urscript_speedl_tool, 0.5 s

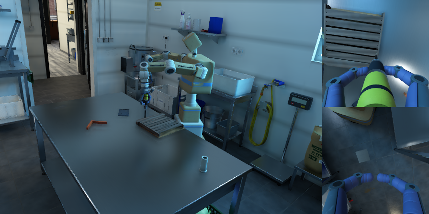R -99 802 2701, 0 100 -1, -93 0 -36, 6, tips 0 -12 130, 0 11 130. L -72 684 1756, 10 99 -6, -61 1 -79, 24, tips 0 22 130, 0 -19 130. Base. Camera 894, 3 37 93, 100 -7 0

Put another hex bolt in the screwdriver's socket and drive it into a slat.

speedl(in_tool([0.000, 0.000, 0.000, 0.00, 0.00, 0.00]), a=5) # right
rq_move(242) # right
set_thumb([0.000, 0.000, 0.000]) # right
set_index([0.000, 0.000, 0.000]) # right
speedl(in_tool([0.000, 0.001, 0.000, 0.00, 0.00, 0.00]), a=5) # left
rq_move(236) # left
set_thumb([0.000, 0.000, 0.000]) # left
set_index([0.000, 0.000, 0.000]) # left
set_base([-0.001, -0.007, 0.085])
